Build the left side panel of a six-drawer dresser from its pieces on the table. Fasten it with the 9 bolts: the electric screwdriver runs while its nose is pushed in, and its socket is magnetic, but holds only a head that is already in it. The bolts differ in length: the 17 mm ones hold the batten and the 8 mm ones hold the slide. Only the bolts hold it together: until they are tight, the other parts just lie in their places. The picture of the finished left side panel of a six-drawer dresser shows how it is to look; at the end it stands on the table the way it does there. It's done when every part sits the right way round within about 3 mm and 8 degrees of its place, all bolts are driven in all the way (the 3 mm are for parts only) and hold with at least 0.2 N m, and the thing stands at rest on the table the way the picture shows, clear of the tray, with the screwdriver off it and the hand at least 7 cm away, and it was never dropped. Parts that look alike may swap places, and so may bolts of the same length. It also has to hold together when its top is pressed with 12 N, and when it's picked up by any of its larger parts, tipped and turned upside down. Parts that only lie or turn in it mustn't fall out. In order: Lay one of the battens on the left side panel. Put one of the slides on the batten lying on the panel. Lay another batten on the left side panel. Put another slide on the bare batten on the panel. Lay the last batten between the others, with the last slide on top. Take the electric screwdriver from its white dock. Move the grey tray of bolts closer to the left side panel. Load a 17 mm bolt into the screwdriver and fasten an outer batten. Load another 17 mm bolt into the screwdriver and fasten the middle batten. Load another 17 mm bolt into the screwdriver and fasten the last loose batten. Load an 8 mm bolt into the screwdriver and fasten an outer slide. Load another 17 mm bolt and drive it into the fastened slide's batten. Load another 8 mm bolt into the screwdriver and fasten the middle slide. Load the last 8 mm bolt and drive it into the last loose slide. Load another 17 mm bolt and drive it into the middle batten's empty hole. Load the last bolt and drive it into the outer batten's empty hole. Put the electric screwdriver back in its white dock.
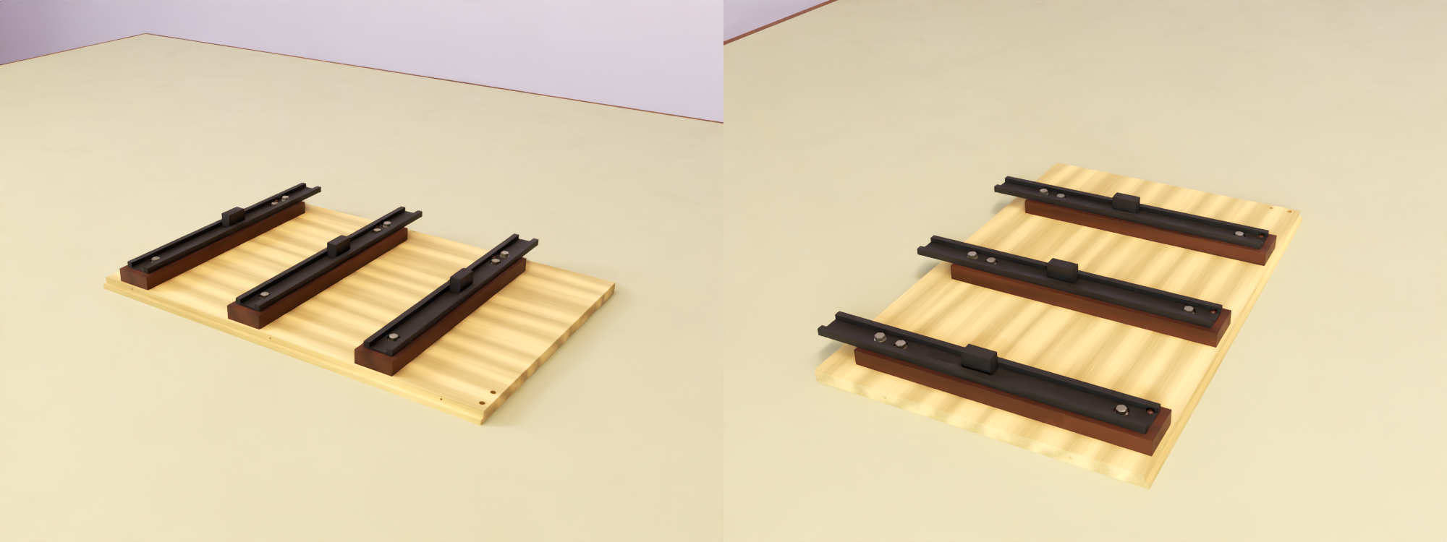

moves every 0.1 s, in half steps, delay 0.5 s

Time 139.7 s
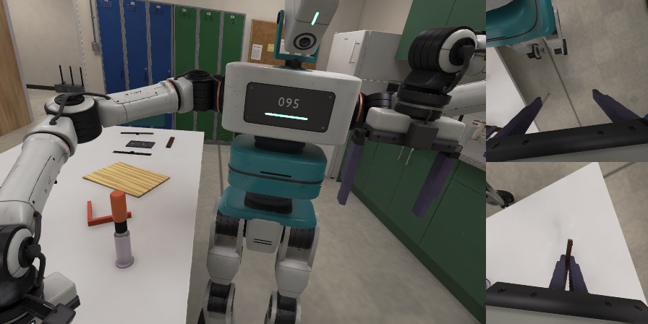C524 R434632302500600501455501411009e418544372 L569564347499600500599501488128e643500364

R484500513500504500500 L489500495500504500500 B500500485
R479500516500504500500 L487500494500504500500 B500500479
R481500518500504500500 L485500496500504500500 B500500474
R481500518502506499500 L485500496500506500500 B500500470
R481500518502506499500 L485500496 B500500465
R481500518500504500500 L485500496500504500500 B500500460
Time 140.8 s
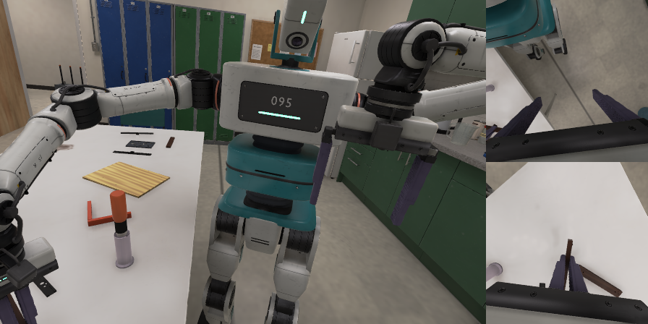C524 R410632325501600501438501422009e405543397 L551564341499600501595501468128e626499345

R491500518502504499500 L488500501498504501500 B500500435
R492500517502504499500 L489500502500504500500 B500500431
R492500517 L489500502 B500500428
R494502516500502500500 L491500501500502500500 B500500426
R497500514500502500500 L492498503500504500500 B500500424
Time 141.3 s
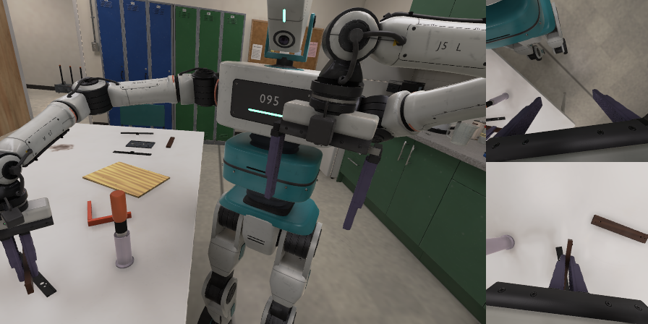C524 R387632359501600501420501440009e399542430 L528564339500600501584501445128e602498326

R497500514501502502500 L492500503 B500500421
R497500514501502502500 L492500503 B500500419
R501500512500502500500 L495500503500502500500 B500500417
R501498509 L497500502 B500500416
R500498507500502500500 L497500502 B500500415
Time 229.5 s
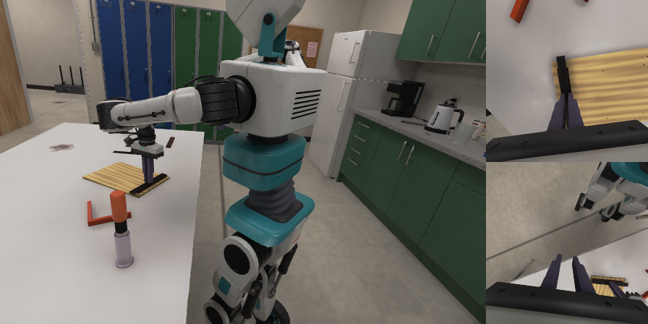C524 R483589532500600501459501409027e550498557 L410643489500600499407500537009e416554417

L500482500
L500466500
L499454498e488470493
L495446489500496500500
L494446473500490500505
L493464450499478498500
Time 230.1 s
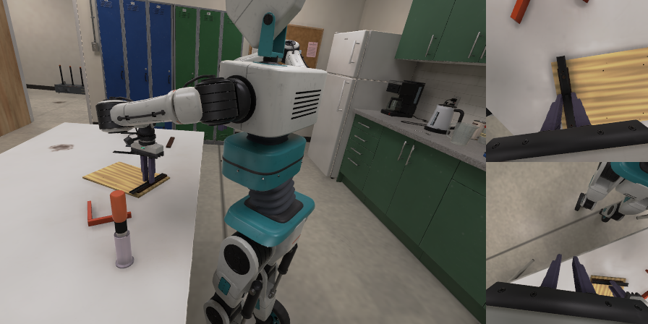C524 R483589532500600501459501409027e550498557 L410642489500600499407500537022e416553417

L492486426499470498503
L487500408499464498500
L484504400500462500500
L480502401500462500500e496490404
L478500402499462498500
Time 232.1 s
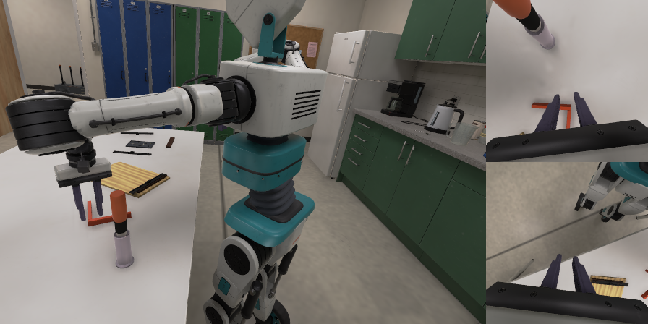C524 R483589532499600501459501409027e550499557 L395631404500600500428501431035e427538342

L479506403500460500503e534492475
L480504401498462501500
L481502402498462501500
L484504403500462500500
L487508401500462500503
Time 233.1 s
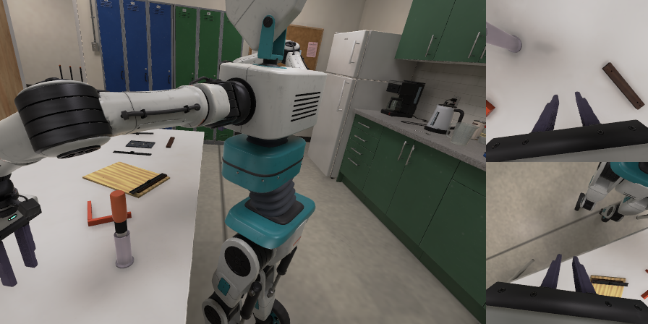C524 R483589532499600501459501409027e551499557 L385634350500600501494501400045e446530326

Re497494499 L484506410498464501500
L491520429499472498500
L492526448498480501500
R500502500499500498500 L496530472
R500500500 L498522489498498501504
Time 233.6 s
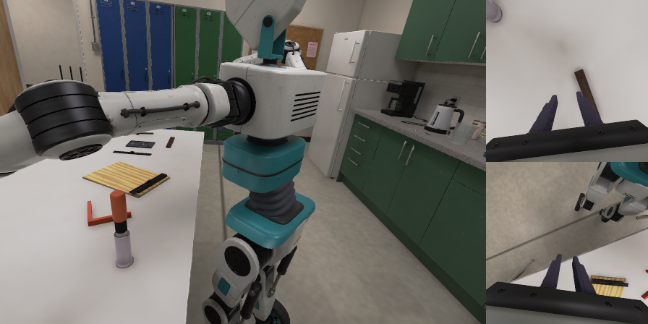C524 R483588532499600501459501409027e550499557 L379635320499600501534501406048e445530326

L499512498
hold
hold
L500500500500500500497
hold
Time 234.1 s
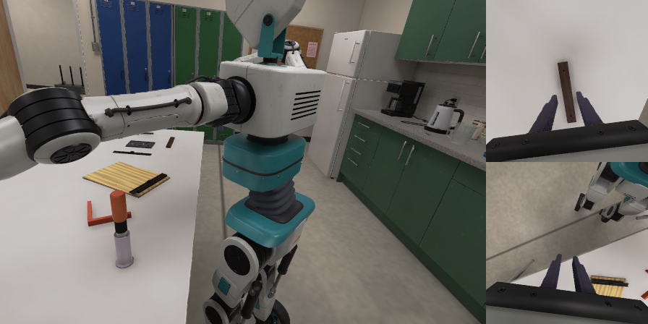C524 R483589532500600501459501409027e550499557 L378641308499600500548501412048e439535331

L500500500
hold
hold
hold
hold
hold
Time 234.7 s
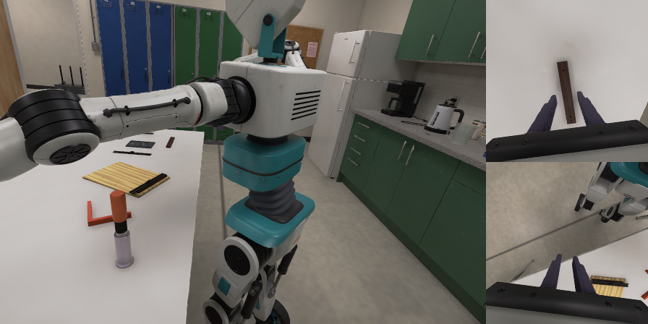C524 R483589532500600501459501409027e550499557 L378641308499600500548500412049e438535331

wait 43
L500504500
L502510499
L502518499
L499524498502500499496
L497524499
L497518499500500500495
L500512500498500501505
L502508499
hold
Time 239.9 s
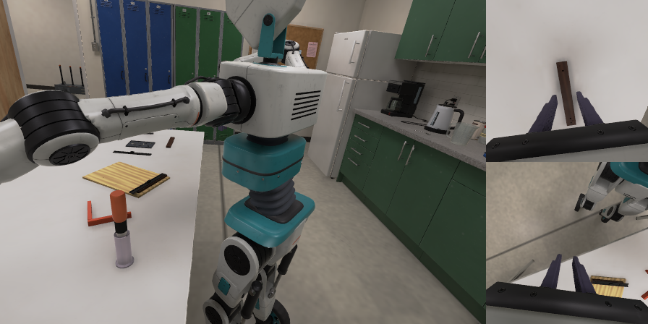C524 R483589532500600501459501409027e550499557 L378643308499600500548500412049e437536332

L498502501
L498502501500500500460
L500500500500500500460
L500500500500500500490
L500500500500500500490
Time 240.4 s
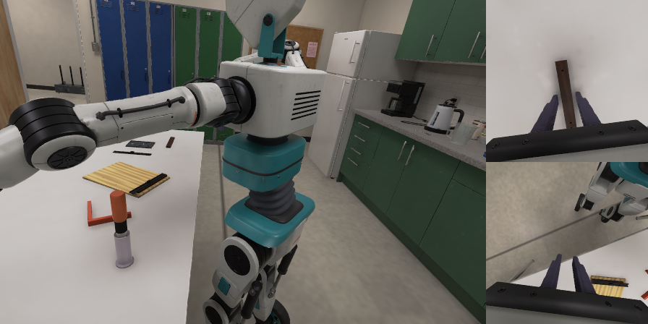C524 R483589532500600501459501409027e550499557 L378648308500600500548500412044e435539334

L500500500500500500490
hold
hold
hold
hold
hold
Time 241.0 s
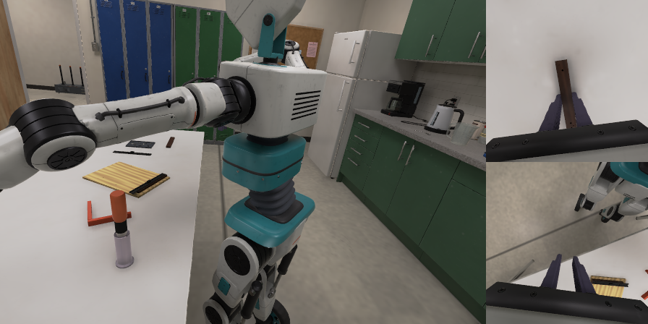C524 R483589532500600501459501409027e550499557 L377648308500600500548500412026e434539334

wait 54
L500496500
L500484500
L503470501
L500454500
L498442501
L498448501
L500462500
L500480500
hold
hold
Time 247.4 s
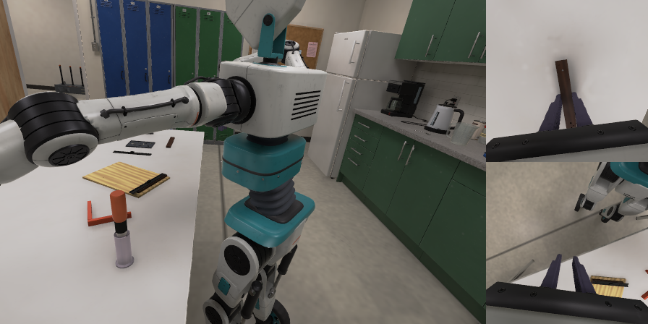C524 R483589532500600501459501409027e550499557 L377642308499600500548500412026e438535331

hold
hold
R503500501500502500500 L498500504 B495500495
R512500507500504500500 L486500519500502500500 B484500481
R530498513500508500500 L469500544500508500500 B469501463
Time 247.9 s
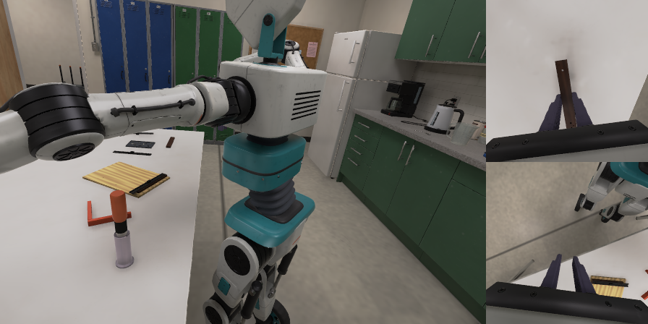C524 R483589532500600501459501409027e550499557 L377633308500600500548500412026e442532328

R548498518501512502500 L456498568500512500500 B457502448
R553498515501512502500 L459498575500512500500 B450503440
R540500509500510500500 L472500559500510500500 B450503440
R517500503 L487500528 B455502446
R493500500502498499500 L502502492501498502500 B466501459
R469500497501492497500 L513502455500494500500 B481501476
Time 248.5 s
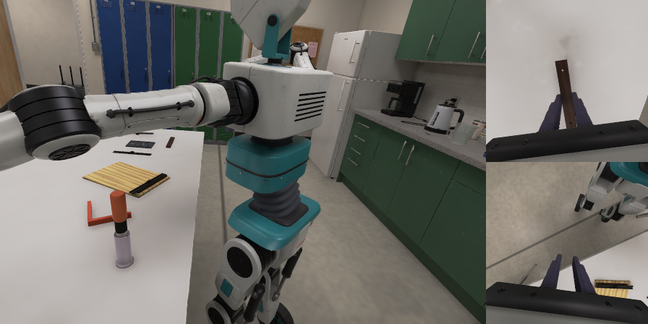C524 R497589532501600500451501413027e566499552 L372634318500600501541500409026e439533331

R451500494499488498500 L520502425500490500500 B497501491
R448502494499490498500e448484505 L520504425500488500500 B510500493
R470502498500494500500 L514502457 B520499486
R502502503500500500500 L501498504499500498500 B530499475
R521502506498504501500 L490498535499504498500 B539499466
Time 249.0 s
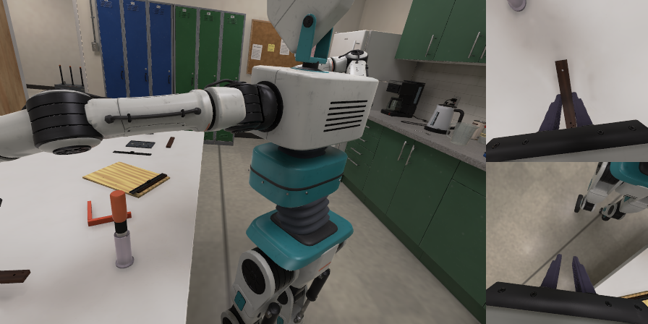C524 R545588521500600501430501429027e616501523 L368633347500600500515500401026e436535340

R522502504498506501500 L482500548499506498500 B547498459
R521502503500506500500 L484500544498506501500 B554498454
R522502500500506500500 L491500540498506501500 B559497450
R519500499499506498500 L492500534500506500500 B563497446
R514500500499504498500 L494500528500504500500 B566497443
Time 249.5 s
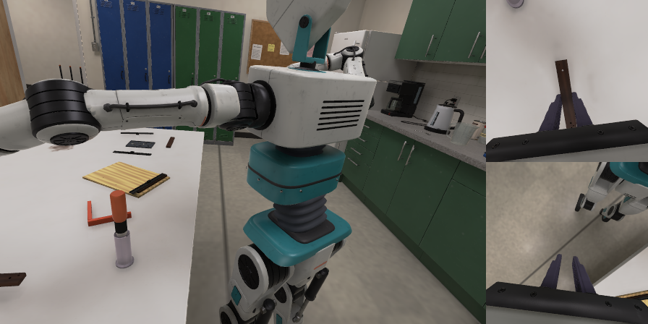C524 R539588526500600501430501428027e610499528 L363633350500600501516501401026e431533347

R509502499500502500500 L497500521 B567496443
R506500498500502500500 L499500513500502500500 B566496444
L501498502 B563497446
R498500501 L502498492501500502500 B558497449
R492500503500498500500 L499500481501498502500 B552497455
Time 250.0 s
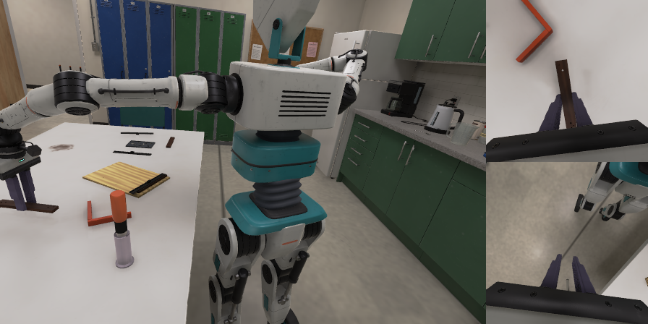C524 R550589552500600501415501447027e621501540 L338634423501600500492500400026e403536402

R489500502500496500500 L498498472501496502500 B545498461
R484498506500494500500 L497498466500494500500 B537499468
R480498506500494500500 L495500460502494499500 B528500476
R477500508500494500500 L492500452502494499500 B518500485
R474498508502492499500 L492498448500492500500 B508500493
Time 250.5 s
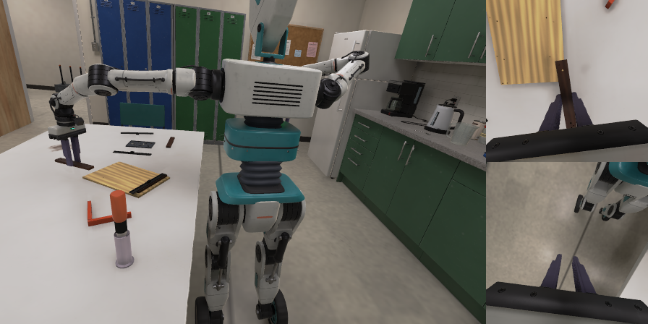C524 R563589580501600500406501467027e630501553 L328634501501600500470500405026e387537466

R476498507503492501500e477488515 L492498448500492500500
R480498506501494502500 L494500458502494499500
R487500506500496500500 L497500473
R493502504 L499500488
L501500497498500501500
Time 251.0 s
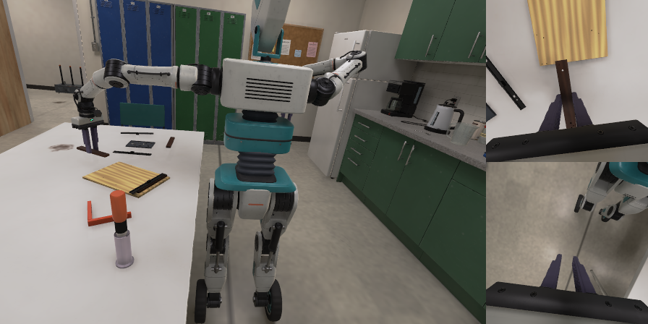C524 R567589596501600500404501473027e631500563 L327634532500600500464500407026e384534494

hold
hold
hold
hold
hold
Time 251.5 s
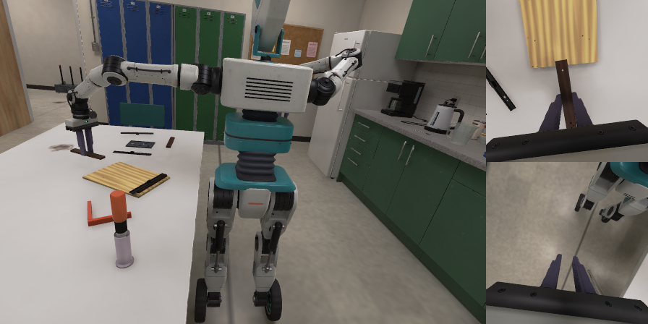C524 R563589598501600500405501468027e626498566 L326634523501600501468501405026e384532491

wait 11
L508500497500492500500
L514500493500482500500
L527500490500468500500
L539502486500454500500
L547500483500446500500
L550498481502444499500
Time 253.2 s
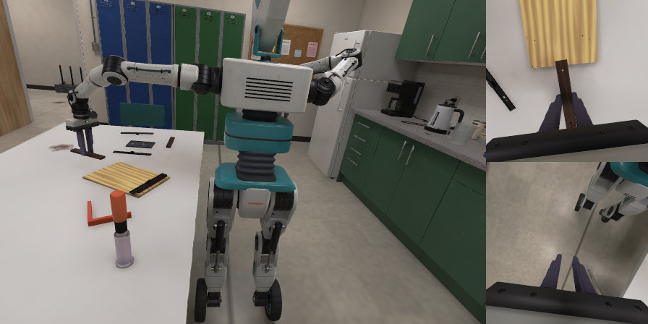C524 R563589598501600501405501469027e626499566 L326634523500600500468500405026e384532491

L550498481502442499500
L552500485501440497500
L555500485501440497500
L554502483500442500500
L552502485500442500500
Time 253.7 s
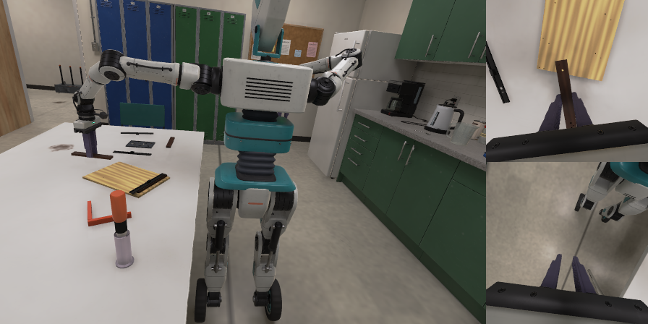C524 R563589598501600500405501469027e626499566 L334634520500600500502500400026e386526483

L551502486499442498500
L549502484499442498500
L548502482500442500500e512478485
L541510485502452499500
L529520490502464499500
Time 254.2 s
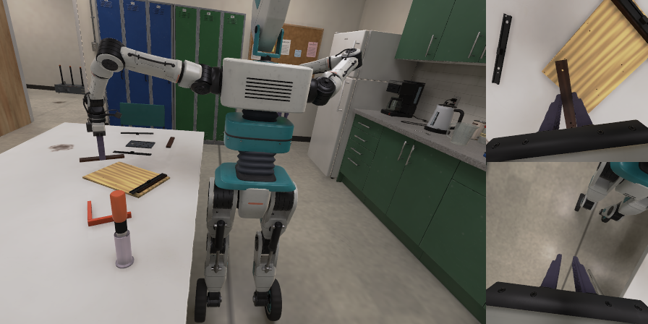C524 R563589598501600500405501469027e626498566 L349634515500600500554500416026e389517476

L514532493500480500500
L505540497500492500500
L501534497
L500520500
L500508500
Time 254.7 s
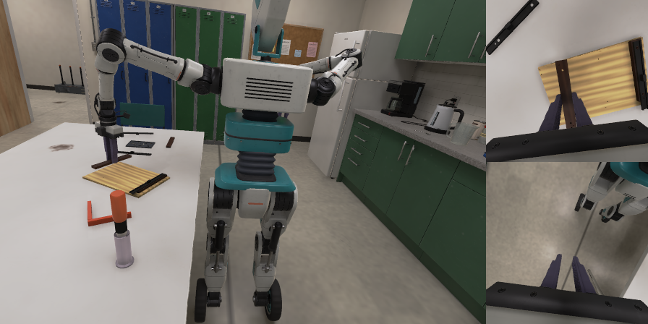C524 R563589598501600501405501469027e626499566 L362635511500600500589500454026e392511473

hold
hold
L500500500
hold
hold
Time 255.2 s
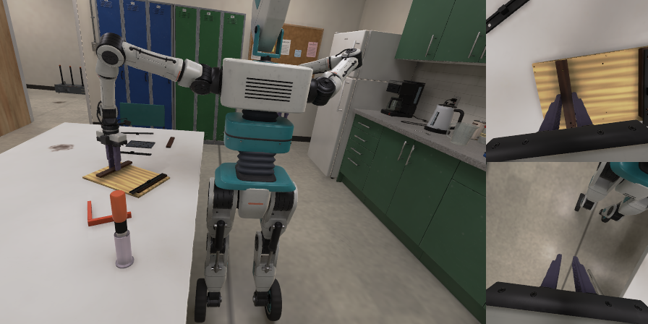C524 R563589598501600501405501469027e626499566 L364643510500600501593500463026e390514476

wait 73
L501504502498500501500
L502508503
L502510503
L498508501
L497506499
L498506501
L500506500
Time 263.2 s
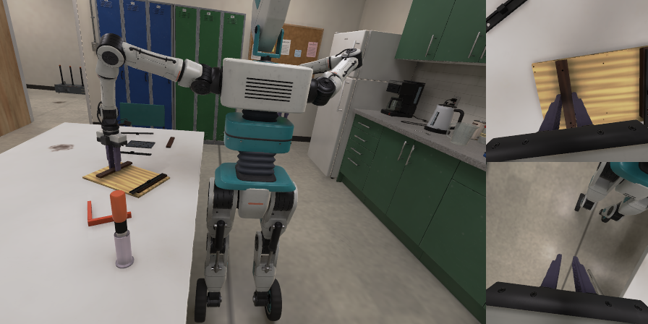C524 R563589598501600501405501469027e626499566 L364644510500600500593500463026e390515477

L501506502
hold
hold
hold
hold
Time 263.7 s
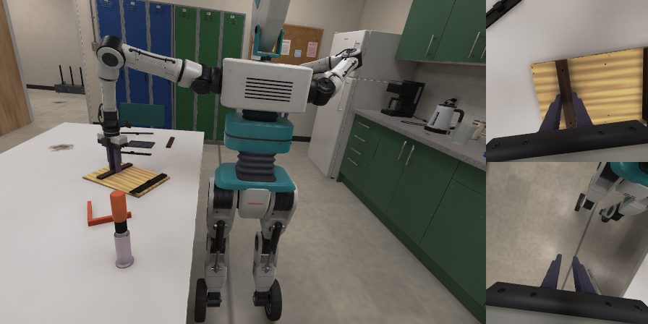C524 R563589598501600501405501469027e626499566 L364646511500600500593500463026e389516478

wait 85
L501504502500500500515
hold
hold
hold
hold
L499494498
L498488501
L498474501
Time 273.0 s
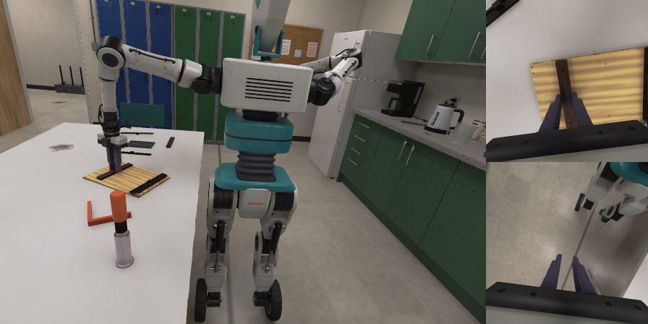C524 R563589598501600501405501469027e626499566 L364646511500600500593500463026e389516478

L500456500
L499442506500504500500
L498440518500510500503
L497456543499522498500
L495482568499536498496
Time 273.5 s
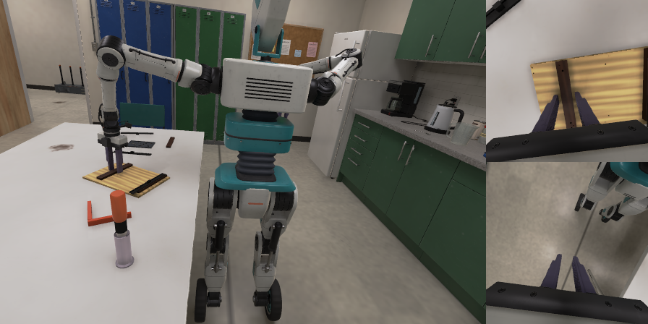C524 R563589598501600501405501469027e626499566 L364645511500600500593500463041e389515477

L494500588500546500500
L492506597500552500491
L492504599500552500500
L494504600502552499495
L494504600500552500500
